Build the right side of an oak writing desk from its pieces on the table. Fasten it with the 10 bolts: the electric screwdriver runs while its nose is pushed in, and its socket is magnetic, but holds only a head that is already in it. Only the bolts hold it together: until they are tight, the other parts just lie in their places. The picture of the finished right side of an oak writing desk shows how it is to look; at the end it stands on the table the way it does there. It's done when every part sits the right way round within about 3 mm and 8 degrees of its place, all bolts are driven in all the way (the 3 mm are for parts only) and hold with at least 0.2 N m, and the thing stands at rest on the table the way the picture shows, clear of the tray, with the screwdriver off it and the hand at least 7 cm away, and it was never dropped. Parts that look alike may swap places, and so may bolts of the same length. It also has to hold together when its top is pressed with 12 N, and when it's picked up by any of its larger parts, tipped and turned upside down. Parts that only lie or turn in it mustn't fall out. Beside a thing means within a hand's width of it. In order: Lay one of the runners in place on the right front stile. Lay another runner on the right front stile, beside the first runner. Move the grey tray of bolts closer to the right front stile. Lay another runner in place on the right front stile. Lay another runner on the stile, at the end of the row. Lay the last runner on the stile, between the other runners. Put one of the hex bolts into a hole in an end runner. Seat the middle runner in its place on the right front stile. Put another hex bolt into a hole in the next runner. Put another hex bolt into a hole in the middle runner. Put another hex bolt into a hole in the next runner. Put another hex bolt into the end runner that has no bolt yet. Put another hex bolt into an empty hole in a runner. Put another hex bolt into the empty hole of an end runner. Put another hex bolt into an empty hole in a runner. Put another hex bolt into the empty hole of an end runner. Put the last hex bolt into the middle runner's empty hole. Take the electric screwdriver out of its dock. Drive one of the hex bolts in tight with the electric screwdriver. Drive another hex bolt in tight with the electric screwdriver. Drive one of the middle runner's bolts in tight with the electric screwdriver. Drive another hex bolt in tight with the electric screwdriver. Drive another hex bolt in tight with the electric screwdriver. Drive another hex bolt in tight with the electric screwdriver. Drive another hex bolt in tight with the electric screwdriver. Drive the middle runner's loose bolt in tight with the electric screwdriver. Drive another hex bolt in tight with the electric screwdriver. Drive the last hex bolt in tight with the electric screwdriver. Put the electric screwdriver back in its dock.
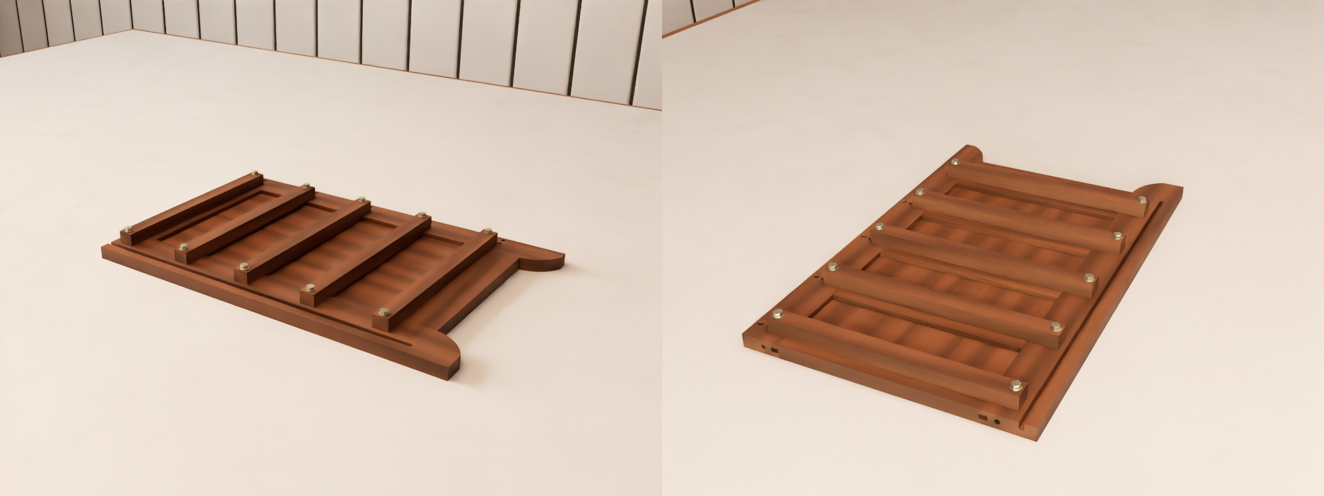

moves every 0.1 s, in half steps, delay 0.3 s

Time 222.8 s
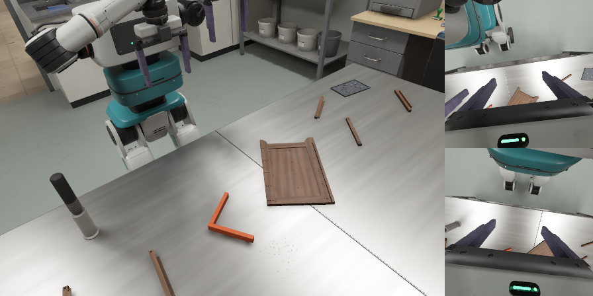C540 R449602466499600500579501561128e397557416 L497591516500600499582501557128e515532587

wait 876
B500500503
R505500503500498500500 L501500506500498500500 B500500512
R511500509500494500500 L503500518500494500500 B500500526
R521500516500490500500 L504500531500492500500 B500500541
R524500521500490500500 L503500538500490500500 B500500553
R522500521500490500500 L501500536500488500500 B500500561
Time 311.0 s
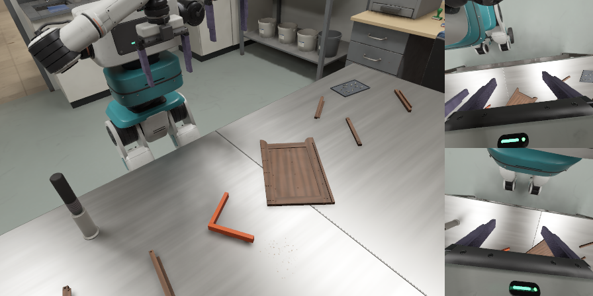C540 R451602467499600500577501564128e399557416 L498591519500600499580501561128e514533589

R516500518500490500500 L499500530500490500500 B500500567
R512500513500492500500 L496500523500494500500 B500500570
R507500510 L496500516501496501500 B500500571
L498500507503498500500 B500500567
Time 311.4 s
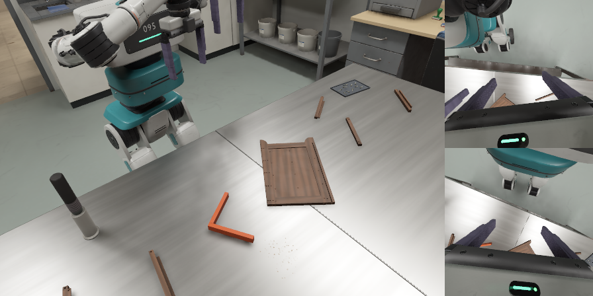C540 R466602482498600500556501583128e428557422 L497591545500600498559501580128e499541618

R497500497 L500500497 B500500561
R495500489499504498500 L503500488502504499500 B500500551
R493500483500506500500 L507500481500506500500 B500500540
R492500479500508500500 L511500472500508500500 B500500526
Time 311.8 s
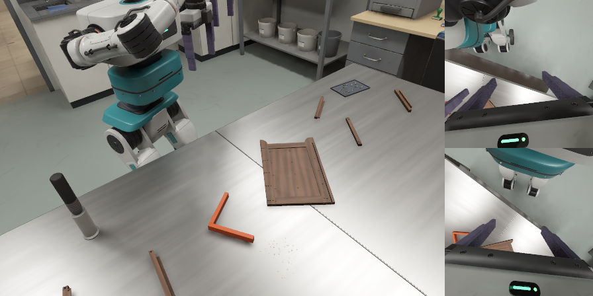C540 R475602497499600500536501593128e450557430 L491591565500600499540501592128e479543636

R489500474500510500500 L515500466500512500500 B500500512
R488500470502512499500 L515500464500512500500
R489500476502510499500 L511498471500510500500
R492500486500506500500 L508498482
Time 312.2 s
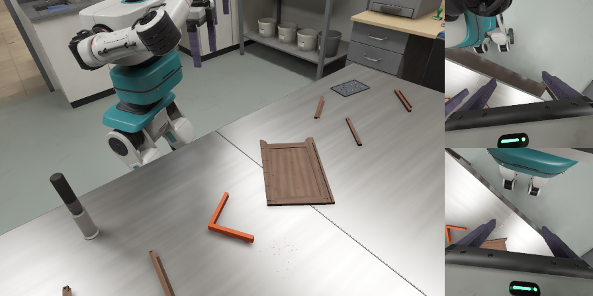C540 R476602499499600499533501594128e456557430 L490591567500600499538501593128e470537638

R497500495 L503500494
R499500498 L501502497
hold
L500500500500502500500
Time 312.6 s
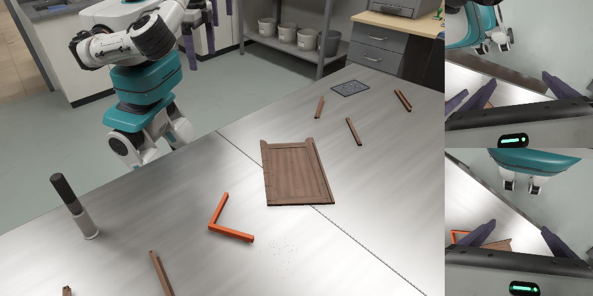C540 R474602495499600500538500592128e454558426 L492591563500600500542500591128e472532634

hold
hold
hold
hold
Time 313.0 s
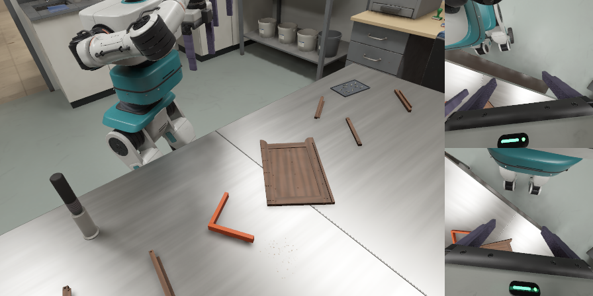C540 R474602495499600500538501592128e454558426 L492591563500600499543501590128e472532634

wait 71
R499500498500500500460 L500500500500500500460
R491504484500504500460e486492483 L506506499498488501460
R481508465500510500460 L515516494498474501460
R474510448500520500500 L518522495497466504500
R472514440501530502500 L521522497496464502500
R471514438501536502460 L523520501496462500460
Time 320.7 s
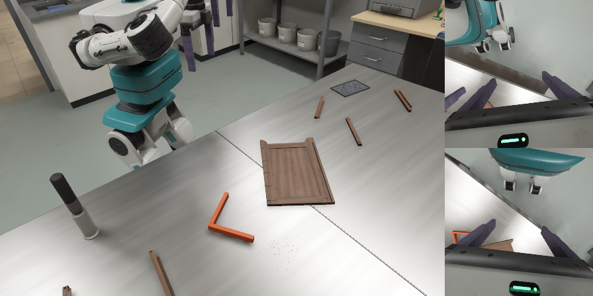C540 R473603493499600500540500591128e453557425 L493592562500600498537502593128e472532634

R468514438498538501460e443504449 L524518503496462500460
R468514438498538501464 L528514505495464498460
R468512438498538501500 L531514506493464499475
R468512438498538501500 L532514508490466499500
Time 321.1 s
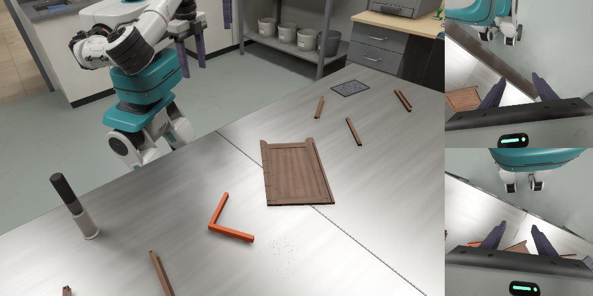C540 R466606479499600501561500579060e443560413 L497597562498600496509504599063e473533634

R470514437498536501500 L533516509490466499500
R472514436501536502500 L533514509488466500500
R472512436501538502500 L533514509484468500500
R473510437498538501500 L532514508478470498500
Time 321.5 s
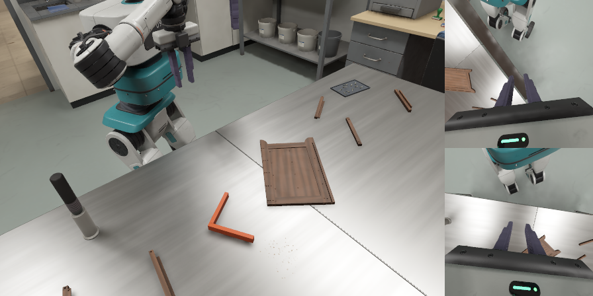C540 R458609464500600500583500556035e425563400 L505601563501599488479512597027e473539638

R472510440498538501500e424510478 L532516505475474500500
R472510445498534501500 L526516502478482501500
R477510453498526501500 L517512498484492500500e510578518
R480510459498524501500 L510510497488496500500e503558510
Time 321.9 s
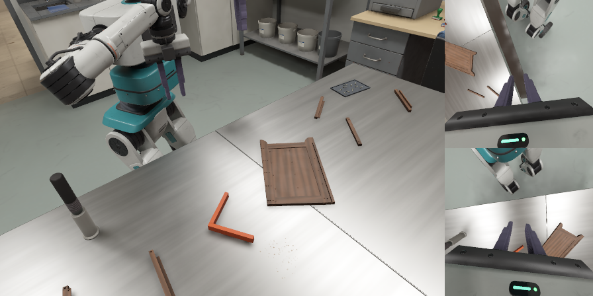C540 R452612450499600501596500529035e407567393 L513604564505596473457527586027e473555646

R477510453498528501500 L510510490484498500500e485520510
R472510445500534500500 L513512482477500499500
R469512439500536500500 L517516468470504498500
R469514435498536501500 L516518459467506498500
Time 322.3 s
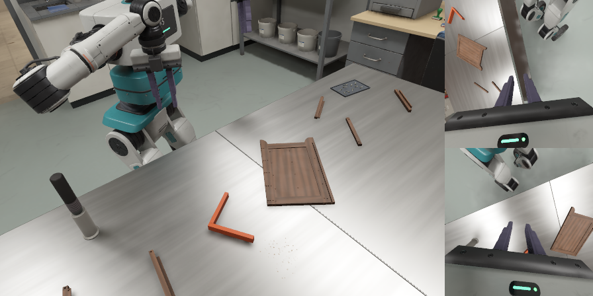C540 R448614441499600501599501511035e398569392 L515606563506592462453536581027e474568648

R472512436498538501500 L518514449466510496500
R470512437498538501500 L516512439467512493500
R470514437498538501500 L513508429467514493500
R471514438500538500500 L514506422467514491500
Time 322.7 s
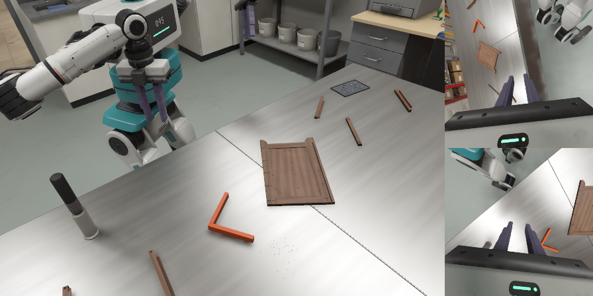C540 R440617426499600501598501479035e377573393 L519609554505579439458557571027e467564651

R469514439500538500500 L516502416468512488500
R469512439498538501500 L513496411467512486500
R469512439498536501500e460514518 L517492406466510484500
R469512439498536501500 L524490402466506484500
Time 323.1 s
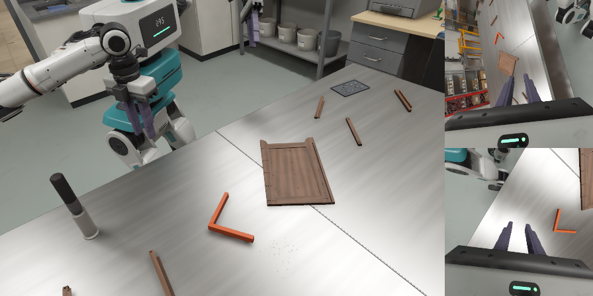C540 R433620412500600502587501451035e363576397 L523611537502561421469576558027e475573649

R470512437498538501500 L527486399467502486500
R471514438497538499500 L527482396467498486500
R471516438497538499500 L527482396465496487500
R470516437500538500500 L525482395467494491500
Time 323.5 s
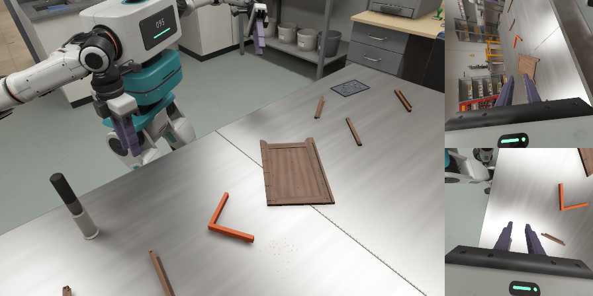C540 R427623399500600501570501429035e355578400 L527609516503539408482591538027e487588641

R468516438500536500500e483508511 L516484396474496494500
R466516439498536501500 L502484396479500495500
R468514438498538501500 L492490395486502496500
R471512438497538499500 L486496396493504495500
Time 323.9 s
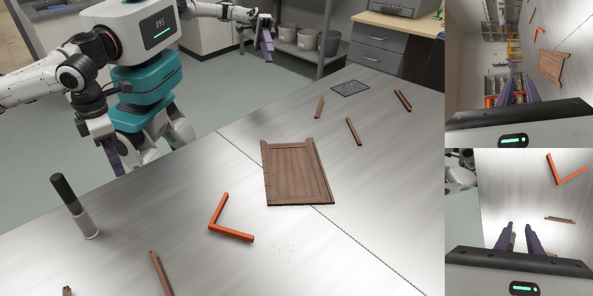C540 R420626385500600501547501411035e350578404 L532605492507516402488598516027e498605626

R468514438497538499500 L481506399501506493500
R468514438500538500500 L478516402509508491500
R468514438500536500500 L481526408516508487500
R468516438498536501500 L486536416521506484500
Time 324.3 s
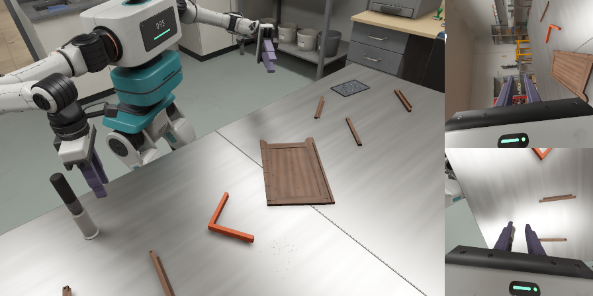C540 R413629371500600501519501402035e348578405 L529604469504510401493599510027e507611607

R469514439498538501500 L488538429520504487500
R470514441498538501500 L488538440515502490500
R471516443498538501500 L485530451510500492500
R472520440497536499500 L480518459505498497500
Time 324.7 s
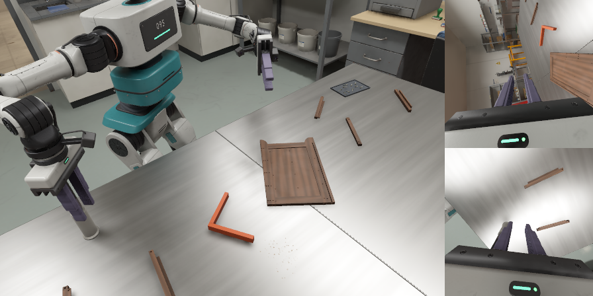C540 R406633357500600501490501401035e349578404 L525611450500522402504597522027e514608589

R472528440497536499500 L480510468
R471534443498538501500 L485510476
R476538447498538501500 L490506485
R478544452498538501500
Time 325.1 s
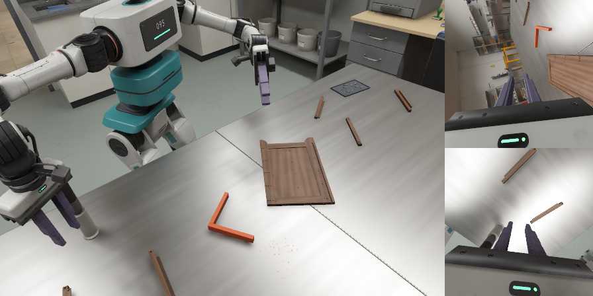C540 R399638344501600501462501408035e353578402 L521616441501527404507596526027e514609579

R481552458497538499500 L500500500
R483558466497536499500
R488562474498536501500
R492564482498538501500e524502489
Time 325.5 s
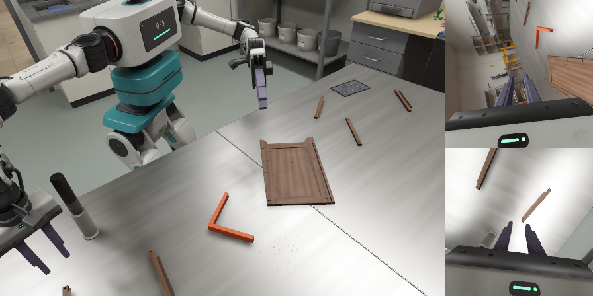C540 R394648333500600501436501423035e358579399 L520617439501527404507596527027e514610578

R496564489497536499500
R500562496497534499500
R499556498500528500500
R499548498500520500500
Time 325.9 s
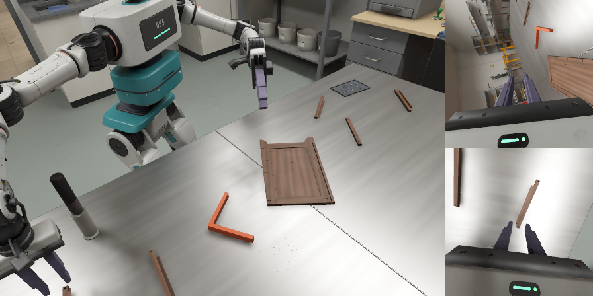C540 R392662329500600500417500444035e364580396 L520616439501527404507596527027e514610578

R499536498498512501500e515502494
R500526500
R500516500
hold
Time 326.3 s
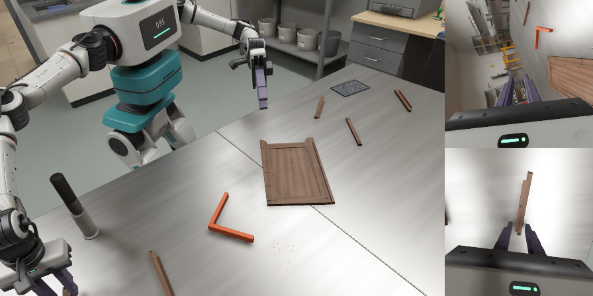C540 R392672329500600500409500458035e367582395 L520617439501527404507596527027e513610578

hold
hold
hold
hold
hold
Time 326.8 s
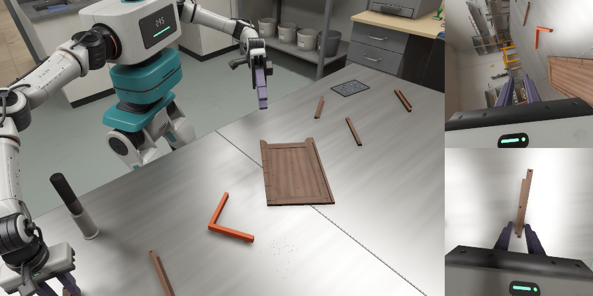C540 R392675329500600499409500459035e369582395 L520617439501527404507596527027e513609578

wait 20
R500500500500500500465
hold
hold
hold
hold
hold
hold
hold
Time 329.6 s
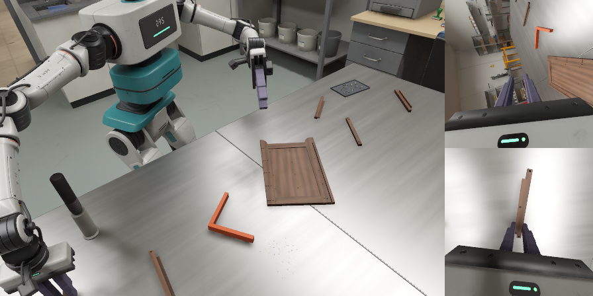C540 R392674329500600499409499459019e369582395 L520617439501527404507596527027e513609578

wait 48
R500496500
R500476500502500499500
R500452500503500496500
R506430506510498490500
R513416516516494484500
R530418529521494480500
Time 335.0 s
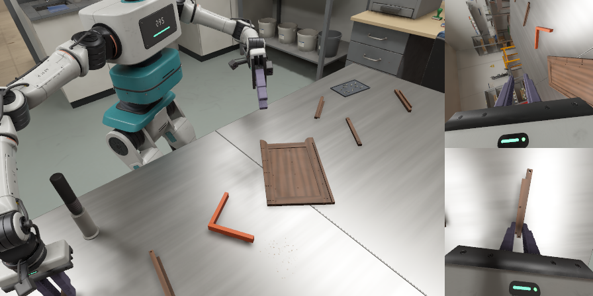C540 R392671329500600500409500459019e368581395 L520617439501527404507596527027e513609578

R546426543522494479500
R557436553522494479500
R563448561521494477500
R566458566521494477500
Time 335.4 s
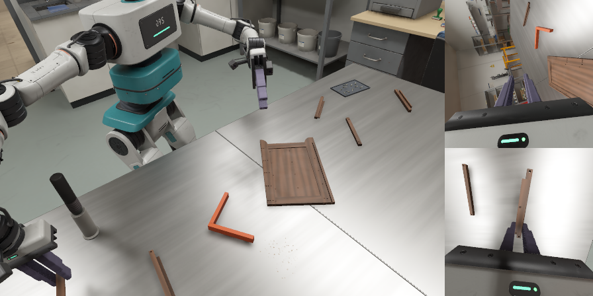C540 R397653333513598512412517457019e366579396 L520617439501527404507596527027e513609578

R567466568522494479500
R568470570522494479500
R568474570521494477500
R566476571521494477500
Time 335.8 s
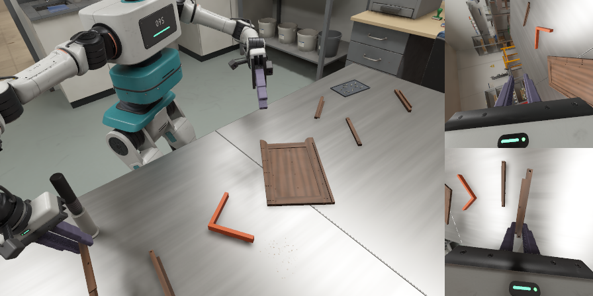C540 R412642348529591530419540457019e363577397 L520617439501527404507596527027e513609578

R565476569521494477500
R564478567521494477500
R566480566522494479500
R566480566522494479500
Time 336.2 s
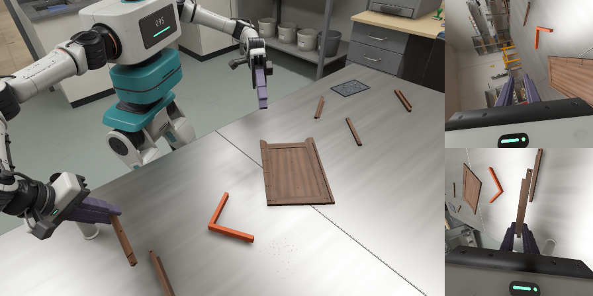C540 R425637362541580544428558461019e361577397 L520617439501527404507596527027e513609578

R566480566521494477500
R567480568521494477500
R567480568521494480500
R569480567521494480500
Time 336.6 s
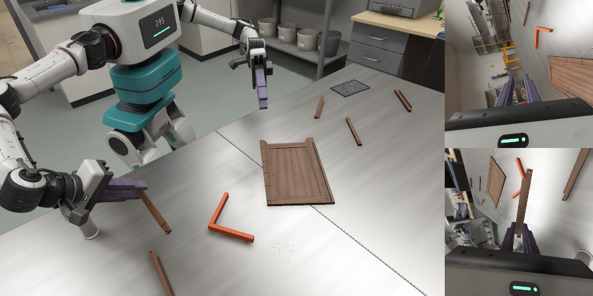C540 R439632376550564558441574469019e362577397 L520617439501527404507596527027e513609578

R569482567521494477500
R569480567521494477500
R569478567520494478500
R569480567520494478500e534510491
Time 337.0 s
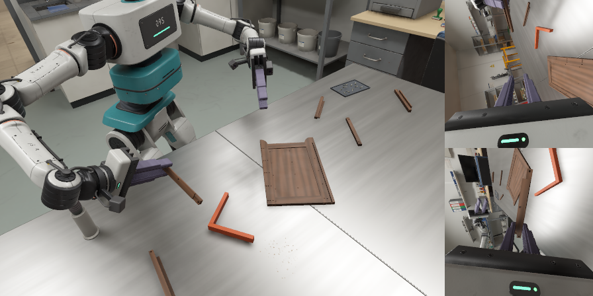C540 R456628393557542571458589481019e366580395 L520617439501527404507596527027e513609578

R568482565521496480500
R568482565521496480500
R564484567520494478500
R564482567520494478500e553526493
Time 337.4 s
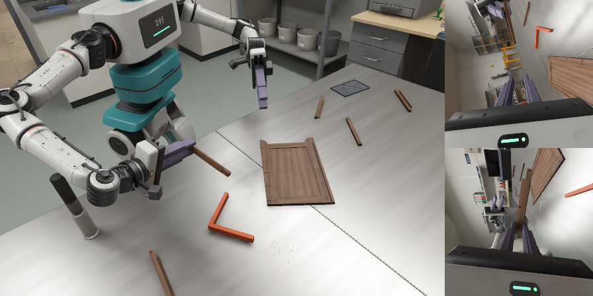C540 R472623408559521578474596494019e374583393 L520616439501527404507596527027e513608578

R564484563521496480500
R561484558519496480500
R556486552517496481500
R548486546515496485500
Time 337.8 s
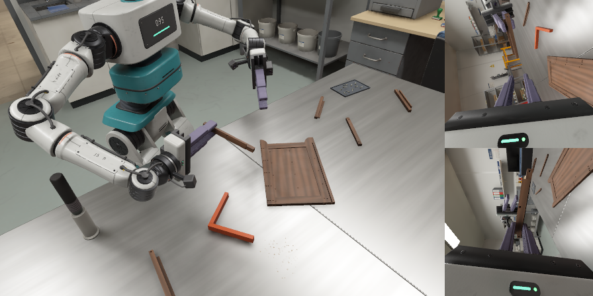C540 R486620423556498583490599509019e386589392 L520617439501527404507596527027e513609578

R541488541514496488500
R534490534510498490500
R529492528509498491500
R523494521507500492500
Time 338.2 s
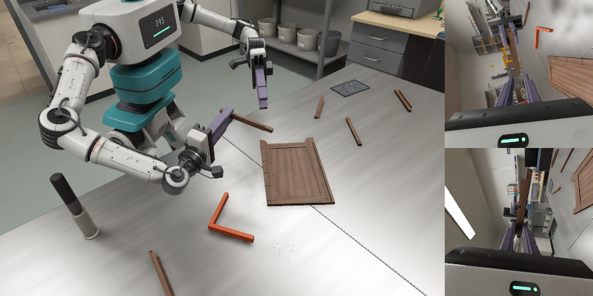C540 R497617433552482583501598521019e398597394 L520617439501527404507596527027e513609578

R518498515506500494500e523506504
R509500509
hold
hold
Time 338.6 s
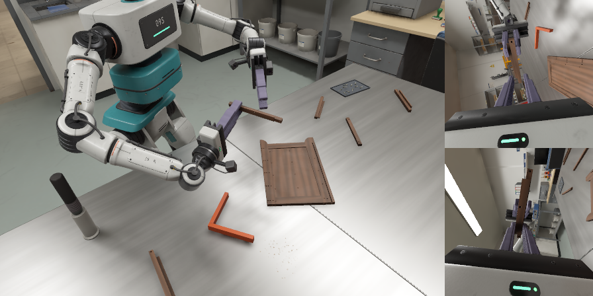C540 R503616438550474583507596526019e404600395 L520617439501527404507596527027e513609578

hold
hold
hold
hold
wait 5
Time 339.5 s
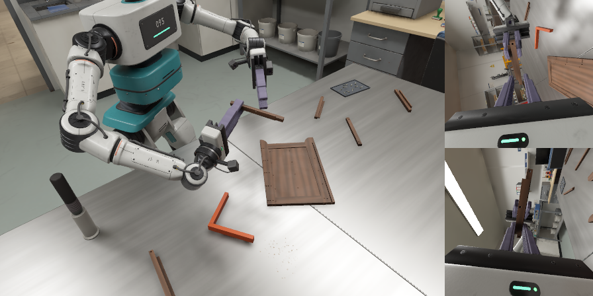C540 R503616438550474582507596526019e404600395 L520617439501527404507596527027e513609578

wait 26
L499500498
L495504491
L491506480503500501500
L488508474
L489508476
L490508482
L492504489
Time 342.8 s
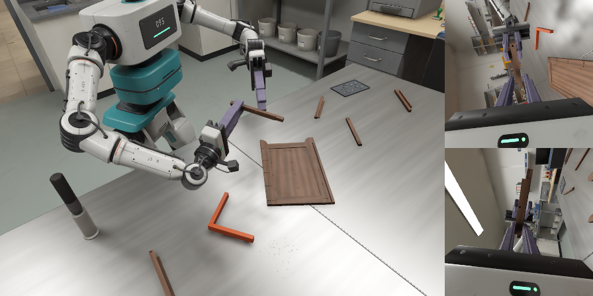C540 R503616438550474582507596526019e404600395 L518618435501528404506596528027e513610574

hold
L499500498
hold
L500500500502500499473
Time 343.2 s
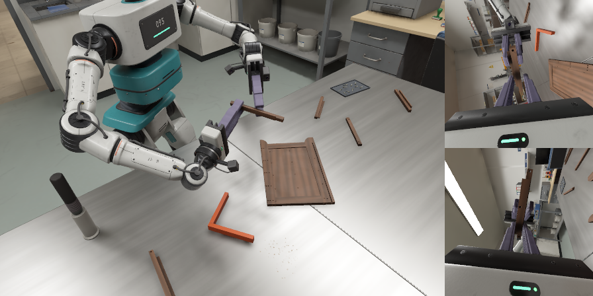C540 R503616438550474582507596526019e404600395 L516619432501528404506596528027e512611571

hold
hold
hold
hold
hold
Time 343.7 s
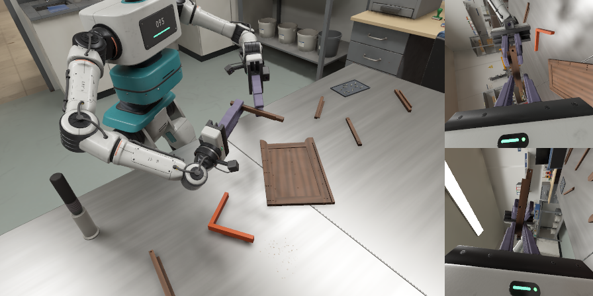C540 R503616438550474582507596526019e404600395 L516619432501529404507596529027e512611571

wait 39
R500500500500500500516
hold
hold
hold
hold
hold
hold
hold
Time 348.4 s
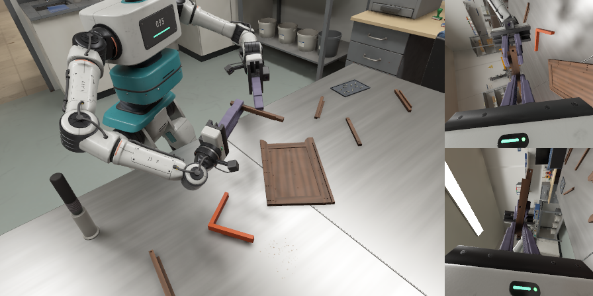C540 R503616438550474583507596526019e404600395 L516619432501529404507596529011e512611571

hold
hold
R497500495 L502500504
R486506478496500502500 L508504523
R474514457492502507492 L516508546503500501500
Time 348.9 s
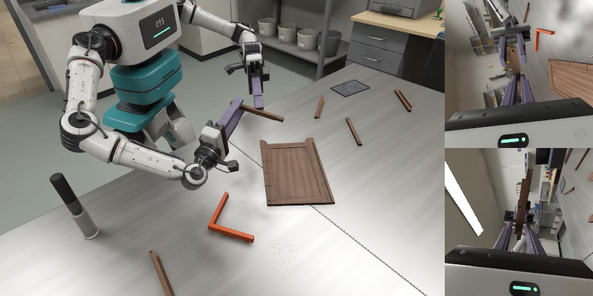C540 R503616438550474583507596526035e404600395 L516619432501529404507596529011e512611571

R466518441484504516500 L523512567509502500500
R459522434476504522500 L527516583516502500500
R458526427472504524500 L528516592519500501500
R459528425472506524500 L530518596521500500500
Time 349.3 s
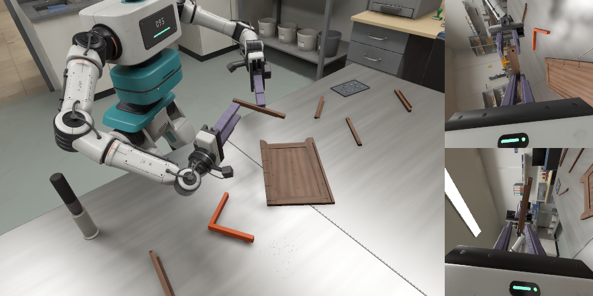C540 R498619430553482583502598520035e399597394 L520621442501531405507595531011e513609580

R459530425473506526500 L531518597521502500500
R458532423473506526500 L529516598521502500500
R459530425475506525500 L529516598522500502500
R460528426475506525500 L530520596522500502500
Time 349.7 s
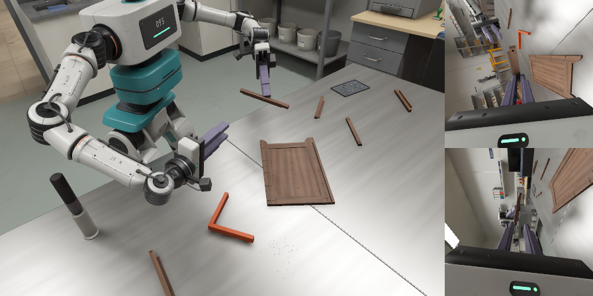C540 R489624413557510581483599499027e390589392 L526624463501545411507589545011e514603596

R459528429472504524500e488474500 L529520594521502500500
R459530429472504524500 L530518593521500500500
R461530428473506526500 L530520593522500499500
R461532425473506526500 L530522593522500499500
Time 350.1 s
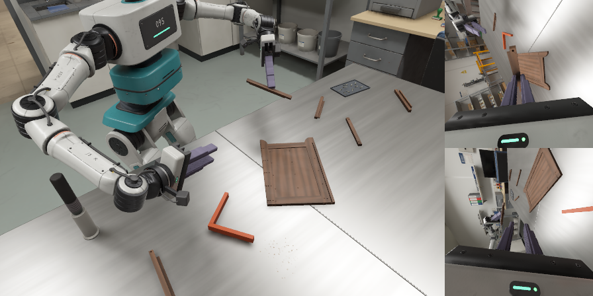C540 R479630397556537574464591481027e386584392 L533628484501558419507581558011e511597610

R461528425472506524500 L531518595521500500500
R461528428472506524500 L530516593519500501500
R461530428473506526500 L528516585519500501500
R461532428473506526500 L525516575519500501500
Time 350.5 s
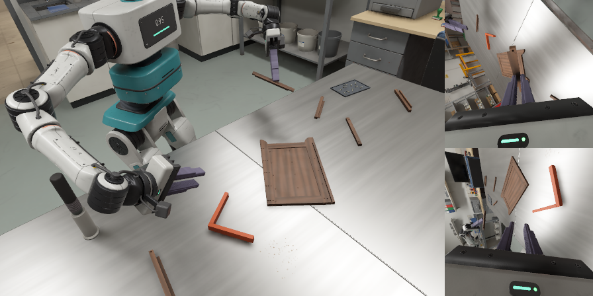C540 R471637381550561562447577466027e385581391 L539632505501570429507571570011e506592620

R462532427473506526500 L519514560514500501500
R462532427472506524500 L515510544509500500500
R466534430472506524500 L508506523
R469538430473506526500
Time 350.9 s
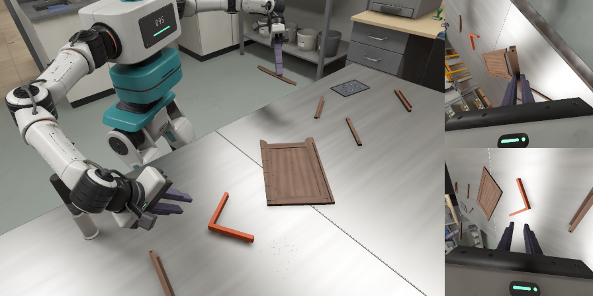C540 R462643365538581545431557455027e388579391 L545636522500578438506562578011e503590625

R467544431471506527500e530492500
R467548436471506525500 L499500498
R469554444474504523500
R473560451476504522500
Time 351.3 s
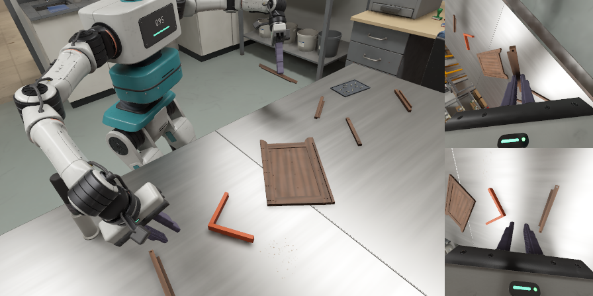C540 R455650352525593528421536450027e392579391 L546636525501580439506560579011e503589626

R483558466478504521500
R489554481482504517500
R495546491486504512500
R498538496490502508500
